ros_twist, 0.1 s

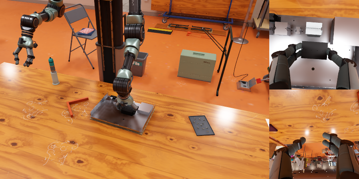R 422 -300 252, 57 0 -82, 0 100 0, 46, tips 0 -32 145, 12 31 147, -12 31 146. L 361 308 38, -37 0 -93, 3 100 -2, 59, tips 0 38 145, 12 -38 147, -12 -38 146. Base. Camera 1241 639 827, -78 -26 -57, -32 95 2

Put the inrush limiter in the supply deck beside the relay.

right_twist: {linear: {x: 0.000, y: 0.000, z: 0.000}, angular: {x: 0.00, y: 0.00, z: 0.00}}
right_gripper: {position: 0.046}
right_thumb: {thumb_x: 0.000, thumb_y: 0.000, thumb_z: 0.000}
right_index: {index_x: 0.000, index_y: 0.000, index_z: 0.000}
right_middle: {middle_x: 0.000, middle_y: 0.000, middle_z: 0.000}
left_twist: {linear: {x: 0.000, y: 0.000, z: 0.000}, angular: {x: 0.00, y: 0.00, z: 0.00}}
left_gripper: {position: 0.065}
left_thumb: {thumb_x: 0.000, thumb_y: 0.015, thumb_z: 0.001}
left_index: {index_x: 0.000, index_y: -0.016, index_z: 0.000}
left_middle: {middle_x: 0.000, middle_y: -0.016, middle_z: 0.001}
cmd_vel: {linear: {x: 0.000, y: 0.000}, angular: {z: 0.00}}
